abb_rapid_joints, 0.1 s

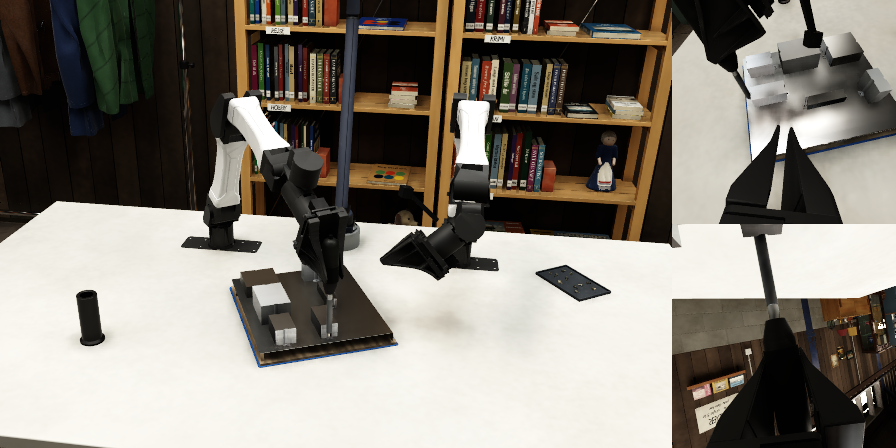R joints 38 20 92 3 90 0, 504 48 170, 72 55 -43, -61 79 0, 33. L joints 1 1 119 39 42 100, 389 141 156, 23 -75 -62, -97 -10 -23, 10. Camera 1689 208 791, -91 -12 -40, -14 99 2
T_ROB_R: MoveAbsJ [38.2,20.5,91.9,2.8,90.5,0.0], vmax, fine, tool0;
T_ROB_R: g_MoveTo 32.6;
T_ROB_L: MoveAbsJ [0.6,1.3,118.9,39.0,41.6,99.8], vmax, fine, tool0;
T_ROB_L: g_MoveTo 10.5;

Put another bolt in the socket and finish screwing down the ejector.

T_ROB_R: MoveAbsJ [38.4,19.9,93.7,1.5,90.2,0.2], vmax, fine, tool0;
T_ROB_R: g_MoveTo 22.6;
T_ROB_L: MoveAbsJ [-0.9,1.3,119.0,39.2,42.9,96.3], vmax, fine, tool0;
